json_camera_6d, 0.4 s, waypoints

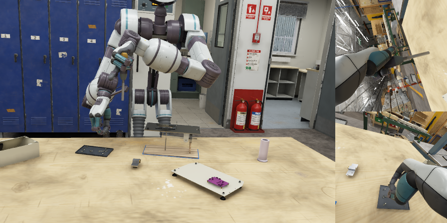R -288 101 1348, 11 98 18, -42 21 -88, 0, tips 24 49 133, 28 65 136, 9 55 83. L -130 -160 1169, 60 60 -53, 70 -8 71, 0, tips 85 -118 98, 31 -41 87, 8 -44 69. Base. Camera 532, 6 -97 -24
{"right": {"position": [-0.288, 0.101, 1.348], "rotation": [0.900, -0.024, -0.434, -0.421, 0.209, -0.883], "gripper": 0.000, "thumb": [0.024, 0.049, 0.133], "index": [0.028, 0.065, 0.136], "middle": [0.009, 0.055, 0.083]}, "left": {"position": [-0.130, -0.160, 1.169], "rotation": [-0.379, 0.798, 0.468, 0.704, -0.079, 0.705], "gripper": 0.000, "thumb": [0.085, -0.118, 0.098], "index": [0.031, -0.041, 0.087], "middle": [0.008, -0.044, 0.069]}, "base": [0.000, 0.000, 0.000]}

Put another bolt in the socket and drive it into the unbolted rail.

{"right": {"position": [-0.254, 0.062, 1.315], "rotation": [0.825, -0.478, -0.301, -0.164, 0.307, -0.938], "gripper": 0.000, "thumb": [0.025, 0.053, 0.131], "index": [0.029, 0.062, 0.134], "middle": [0.009, 0.054, 0.083]}, "left": {"position": [-0.131, -0.161, 1.169], "rotation": [-0.383, 0.795, 0.471, 0.704, -0.079, 0.706], "gripper": 0.000, "thumb": [0.083, -0.118, 0.098], "index": [0.032, -0.042, 0.081], "middle": [0.007, -0.049, 0.068]}, "base": [0.000, 0.000, 0.000]}
